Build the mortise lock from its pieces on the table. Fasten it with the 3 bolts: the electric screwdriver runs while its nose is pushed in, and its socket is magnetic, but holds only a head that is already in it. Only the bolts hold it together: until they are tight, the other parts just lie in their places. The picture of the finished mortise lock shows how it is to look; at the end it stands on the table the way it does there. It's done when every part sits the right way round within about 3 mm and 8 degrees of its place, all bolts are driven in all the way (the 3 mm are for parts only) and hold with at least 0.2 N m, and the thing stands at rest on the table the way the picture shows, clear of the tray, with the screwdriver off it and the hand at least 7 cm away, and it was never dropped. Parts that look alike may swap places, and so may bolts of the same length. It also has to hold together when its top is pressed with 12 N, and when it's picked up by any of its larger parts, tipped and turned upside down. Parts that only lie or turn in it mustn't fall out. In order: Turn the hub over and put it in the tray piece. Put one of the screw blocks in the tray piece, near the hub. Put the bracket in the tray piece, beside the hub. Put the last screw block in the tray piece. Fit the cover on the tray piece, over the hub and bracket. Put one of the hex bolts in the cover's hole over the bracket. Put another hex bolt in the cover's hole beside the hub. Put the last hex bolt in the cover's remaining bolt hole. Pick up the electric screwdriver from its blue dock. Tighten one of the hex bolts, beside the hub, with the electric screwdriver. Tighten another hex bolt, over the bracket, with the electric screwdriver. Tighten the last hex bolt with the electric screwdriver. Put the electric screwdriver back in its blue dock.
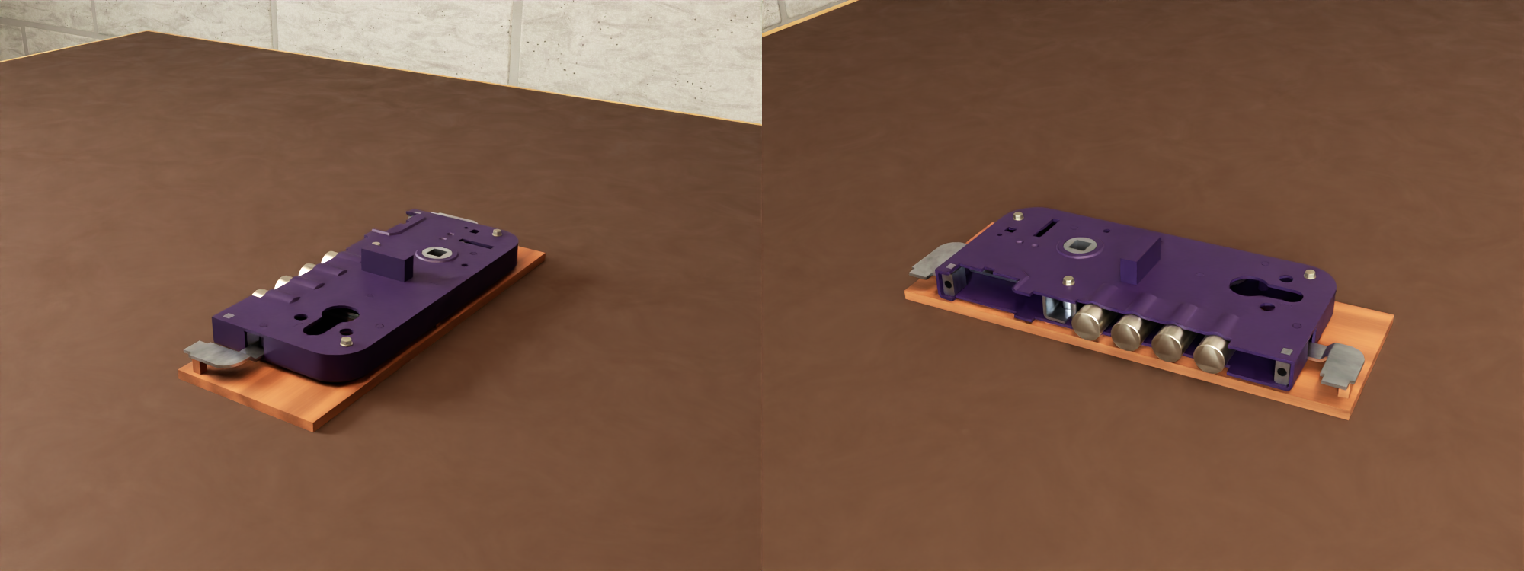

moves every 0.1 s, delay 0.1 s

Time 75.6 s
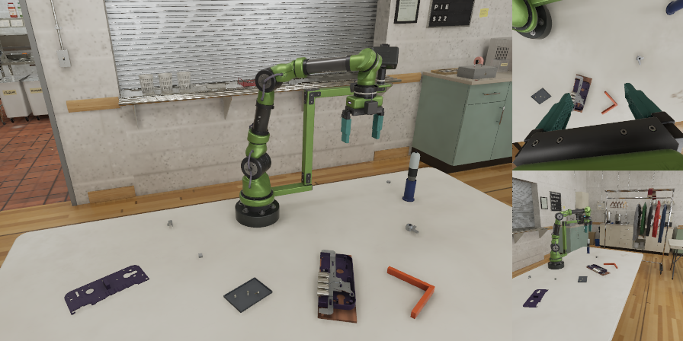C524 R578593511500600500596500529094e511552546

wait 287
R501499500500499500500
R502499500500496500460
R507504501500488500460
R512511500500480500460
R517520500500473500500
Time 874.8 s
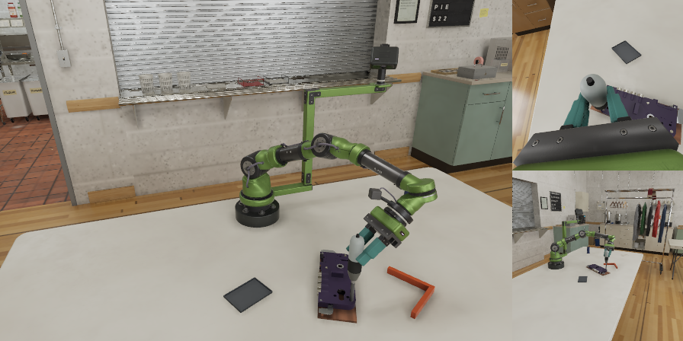C524 R557641431429567477470500595034e552596506

hold
hold
hold
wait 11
R500502500
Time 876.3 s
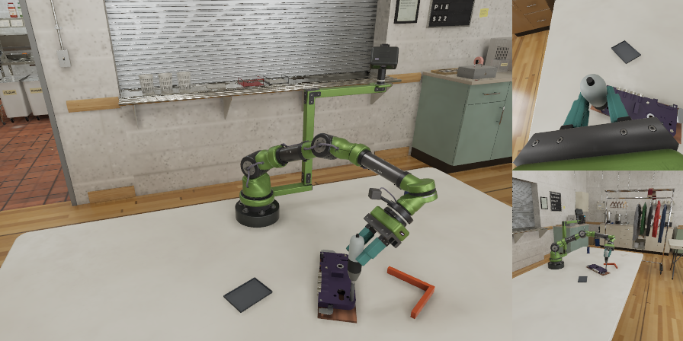C524 R557641431429567478471500596034e552596506

R500500500
R500498500
R500497500
R500496500
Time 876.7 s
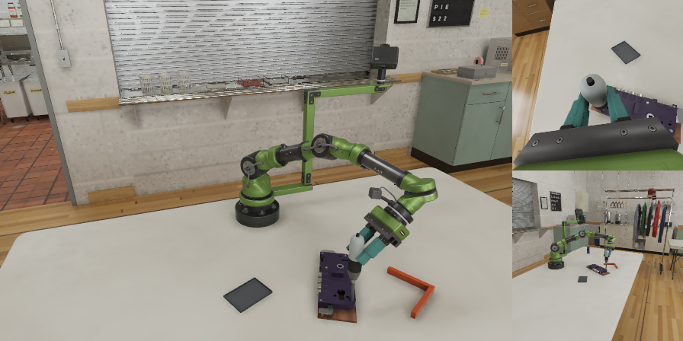C524 R557641431429567478471500596034e552596506

R500494500
R500492500
R500493500
R500495500
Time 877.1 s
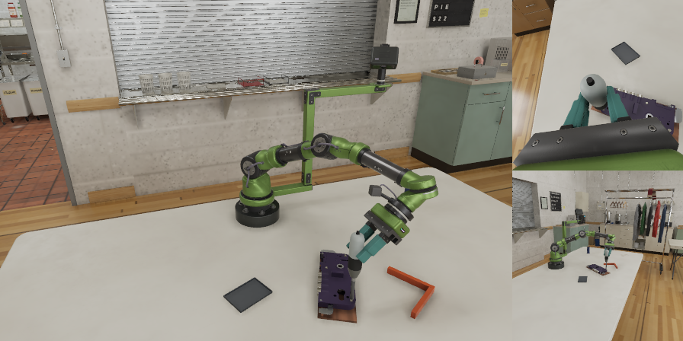C524 R557639431429567478471500596034e552596506

R500497500
hold
hold
hold
hold
hold
hold
hold
hold
hold
R500499500
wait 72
R500498500
R501495501
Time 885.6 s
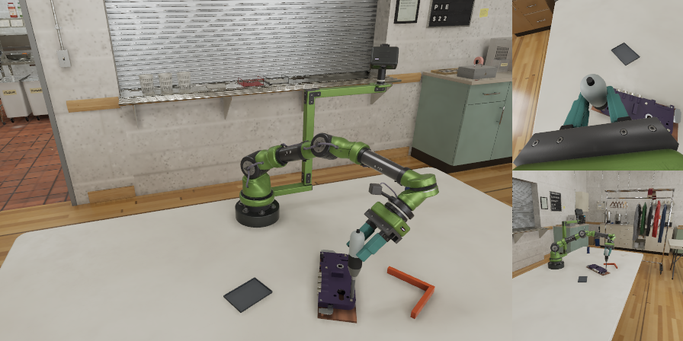C524 R557638431429567478471500596034e552596506

R505492507499503498500
R512491516498507495500
R520493526497511492500
R528496537496515489500
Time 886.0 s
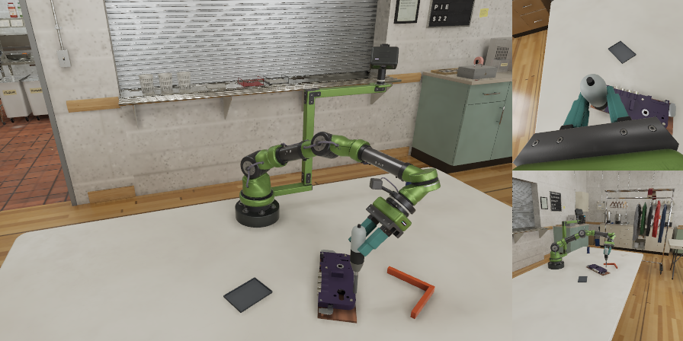C524 R560635436431570482478503597034e552594508

R532497543496518488500
R533497544497520488500
R532497544498521488500
R533497545499521489500
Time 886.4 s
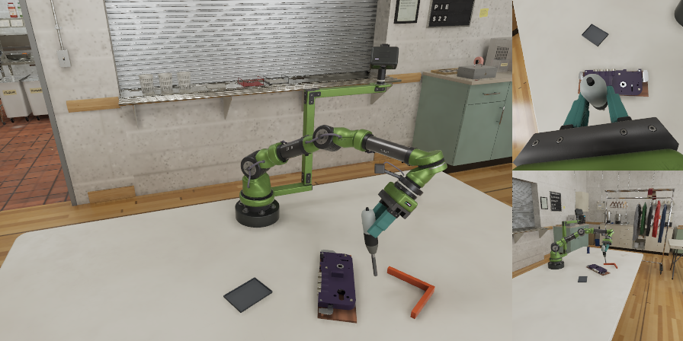C524 R574634454442581495507510599034e554591514

R534497546500522490500
R533497546500522491500
R533498546501523492500
R534499546502523493500
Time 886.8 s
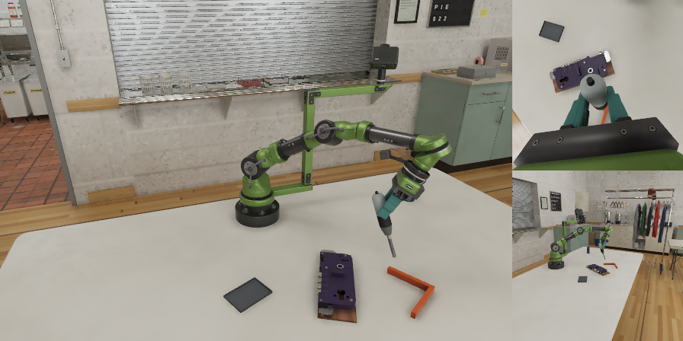C524 R586633472454588510536508593034e556589519

R534498545502523494500
R534496544503523495500
R533495543504523496500e503498509
R533497544505523496500e500495507
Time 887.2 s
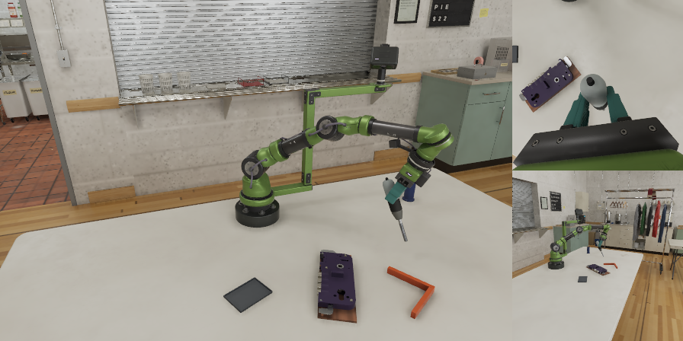C524 R601632492469591526566501575034e558588524

R533497544506523497500
R534496543507523498500e502499507
R534495542508522499500
R535494542509522500500e503501506
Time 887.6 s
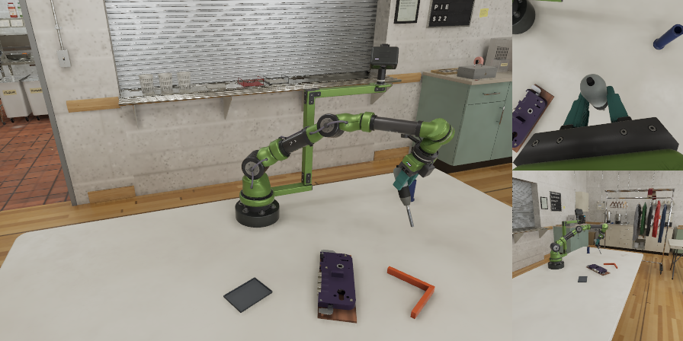C524 R617631513486589544589492544034e559587528

R535495544510522501500e502500505
R534495544510522501500
R534495544511521502500e502500506
R534494544512521503500
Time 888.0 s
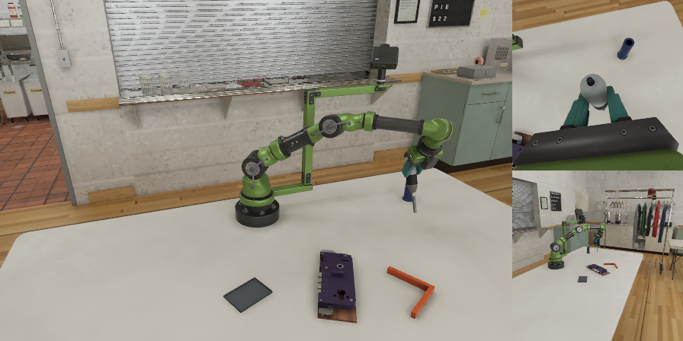C524 R632629533501581558599490512034e561587531

R533493543513520504500e503502503
R531494543513518504500e503504501
R527493540511514503500e502503501
R521493538507509502500
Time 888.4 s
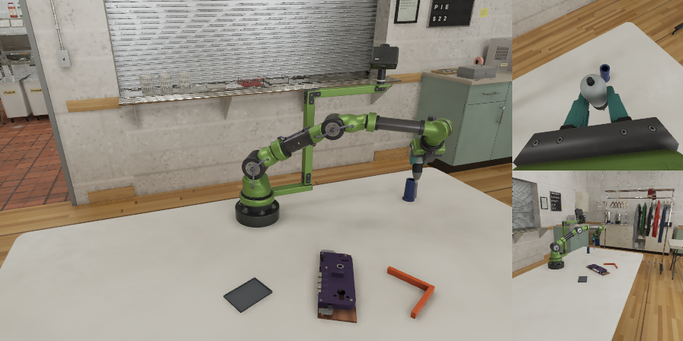C524 R644627550513571569599496486034e562589532

R515492536504505501500e503502506
R511492533
R509492529e504503506
R507495526
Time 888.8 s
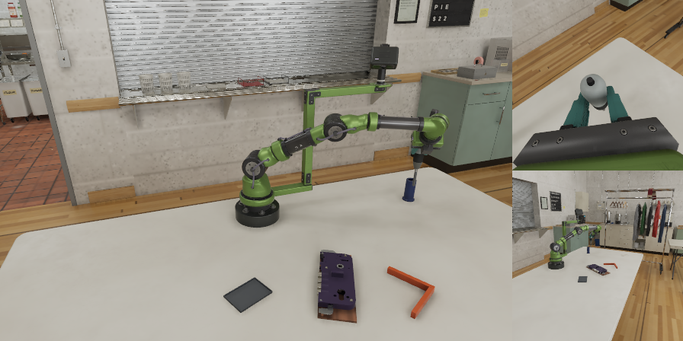C524 R651624567517566573597500477034e565591536

R507496521e504505505
R506497520
R505497516
R503498512e502503502
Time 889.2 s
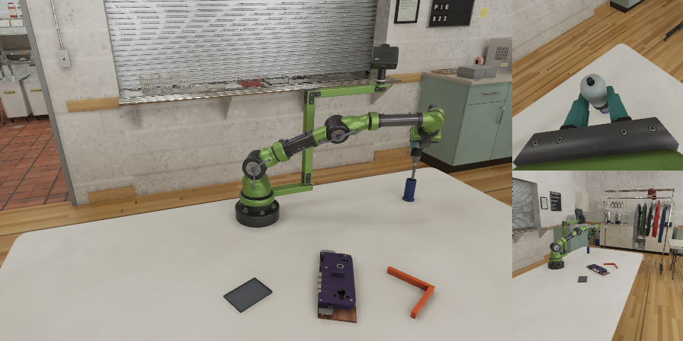C524 R654622576518566573597500477034e566593539

R502499506
R501499502
hold
hold
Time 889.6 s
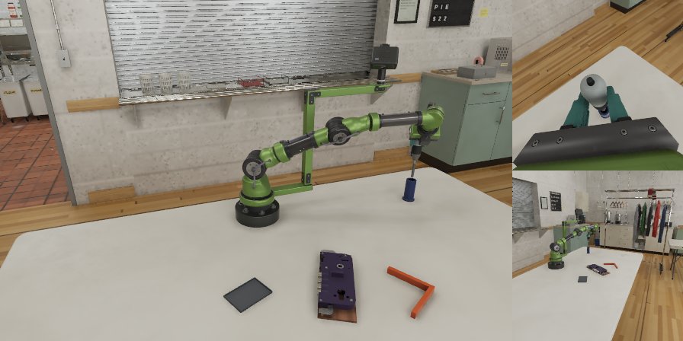C524 R655622579518566573597500477034e567595540

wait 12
R500500500
R500509500
R500520500
R501524500
R500523500
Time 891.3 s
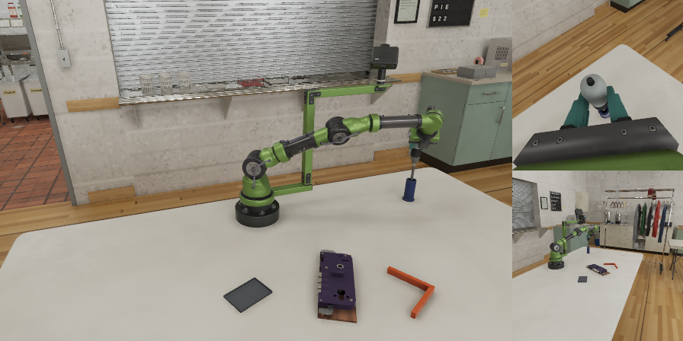C524 R655627579518566573597500477034e567594539

R500521500
R500519500
R500517500
R500515500
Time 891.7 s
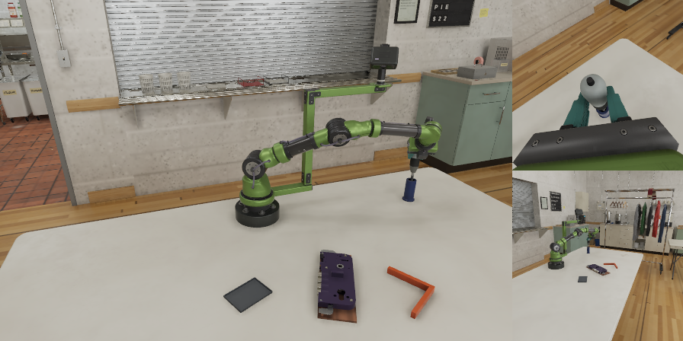C524 R655636580518566573597500477034e567595537

R500512499
R500509499
R500509500
R500509500
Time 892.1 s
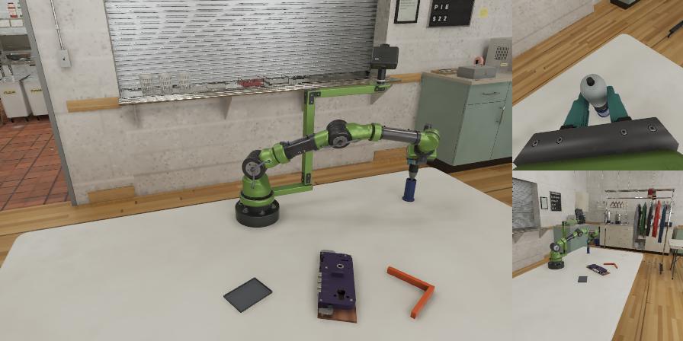C524 R655643579518566573597500477034e567597536

R500507500
R500505500
R500503500
hold
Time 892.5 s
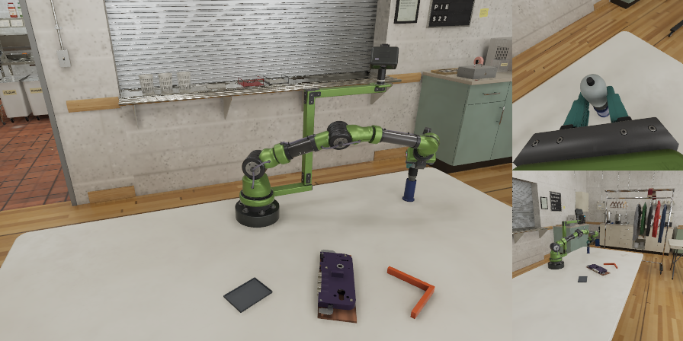C524 R655646580517566573597500477034e568597535

hold
R500500500
hold
Re500498505
hold
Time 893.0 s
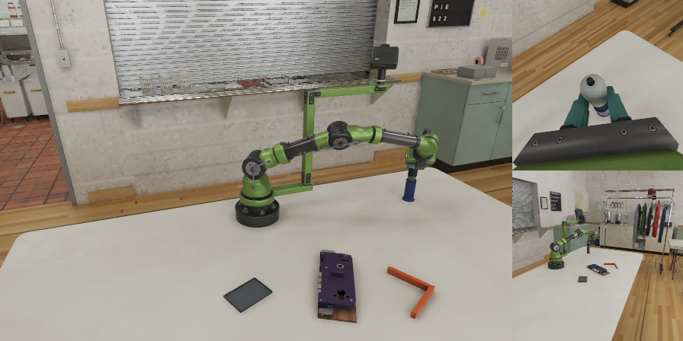C524 R655646580517566573597500477034e567597535

hold
R500500500500500500536
hold
hold
hold
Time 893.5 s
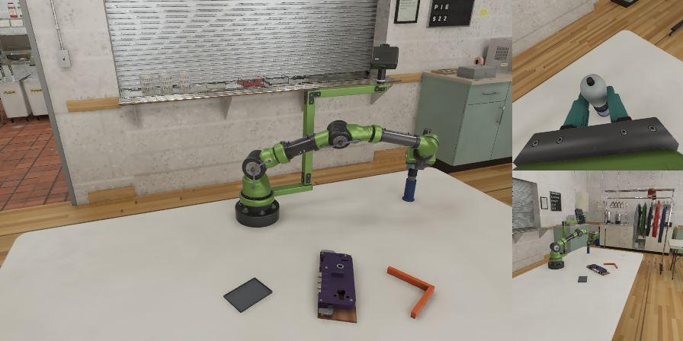C524 R655646580517566573597500477034e568597537

hold
hold
hold
R500500500
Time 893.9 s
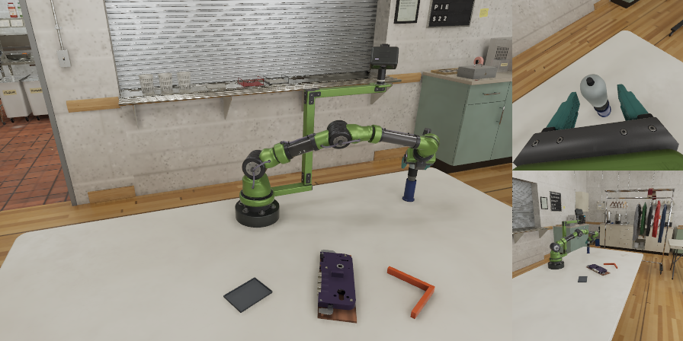C524 R655646580517566573597500477070e568597537

R500499499
R499496496
R498492491
R497488486
R496484482
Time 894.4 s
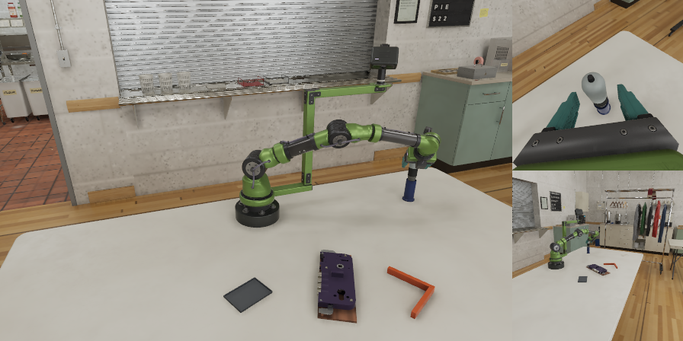C524 R654643576517566573597500477070e567595535

R495481480
R495480479
R495482480
R496485482
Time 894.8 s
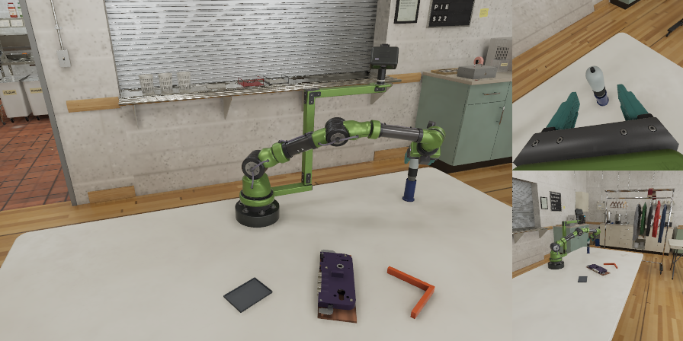C524 R652635567517566573597500477070e564593532

R497488487
R498493493
R499497497
hold
